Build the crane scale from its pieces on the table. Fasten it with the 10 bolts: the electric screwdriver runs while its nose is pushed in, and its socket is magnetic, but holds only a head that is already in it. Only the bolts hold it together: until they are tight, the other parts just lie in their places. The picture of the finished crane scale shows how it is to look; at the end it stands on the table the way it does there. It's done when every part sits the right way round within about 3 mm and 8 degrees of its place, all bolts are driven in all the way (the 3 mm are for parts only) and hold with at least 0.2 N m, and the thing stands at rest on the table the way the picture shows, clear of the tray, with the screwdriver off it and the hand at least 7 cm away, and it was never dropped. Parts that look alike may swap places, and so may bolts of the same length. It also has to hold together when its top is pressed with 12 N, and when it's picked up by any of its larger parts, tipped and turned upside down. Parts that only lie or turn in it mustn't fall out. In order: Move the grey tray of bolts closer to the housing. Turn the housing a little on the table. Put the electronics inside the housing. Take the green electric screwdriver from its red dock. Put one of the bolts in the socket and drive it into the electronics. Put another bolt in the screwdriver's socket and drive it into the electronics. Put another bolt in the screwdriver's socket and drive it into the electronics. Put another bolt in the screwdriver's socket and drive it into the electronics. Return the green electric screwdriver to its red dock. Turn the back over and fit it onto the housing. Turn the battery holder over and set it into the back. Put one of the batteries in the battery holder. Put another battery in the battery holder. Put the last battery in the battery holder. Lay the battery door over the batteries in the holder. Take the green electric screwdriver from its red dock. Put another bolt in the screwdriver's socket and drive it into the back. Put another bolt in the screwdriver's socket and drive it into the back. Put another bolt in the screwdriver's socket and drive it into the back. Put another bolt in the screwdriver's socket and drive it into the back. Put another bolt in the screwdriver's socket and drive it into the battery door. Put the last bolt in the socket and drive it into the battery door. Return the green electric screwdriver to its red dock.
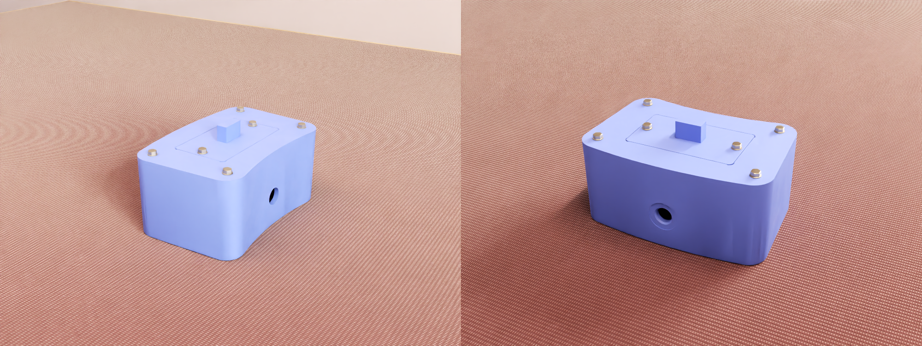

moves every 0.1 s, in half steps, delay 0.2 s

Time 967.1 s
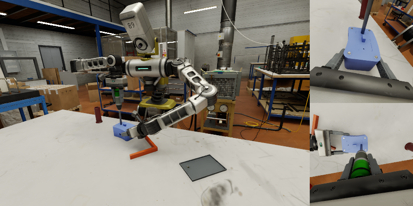C516 R451549444499600499409499542034e388501477 L464590433437542565572500569081e563538414

hold
hold
hold
hold
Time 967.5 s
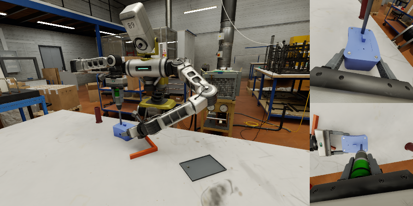C516 R451549444499600499409499542034e388501477 L464590433437542565572500569081e563538414

hold
hold
hold
hold
